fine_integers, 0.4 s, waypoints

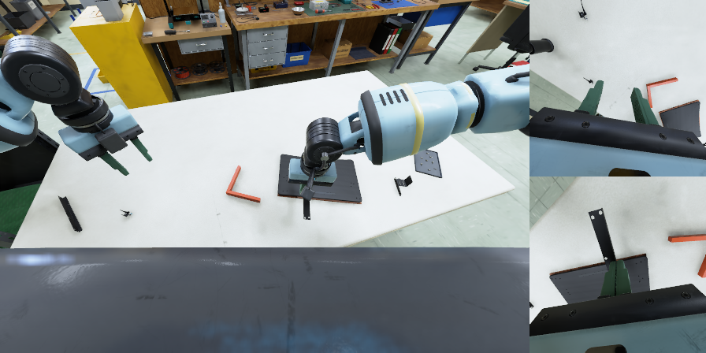R 416 -118 892, 1 0 -100, 10 99 0, 0. L 420 311 1025, 0 0 -100, 72 -69 0, 47. Base. Head 0 56. Camera 155 0 1357, 56 0 -83, 0 -100 0
41599,-11840,89227,1616,31318,69,0,41995,31054,102494,28873,12302,-33,4749,0,0,0,-15,9779

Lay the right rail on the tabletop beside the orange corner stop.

41616,-11826,89247,1617,31328,62,362,42026,31049,102481,28872,12308,-49,4749,7314,5327,17,-12,9778
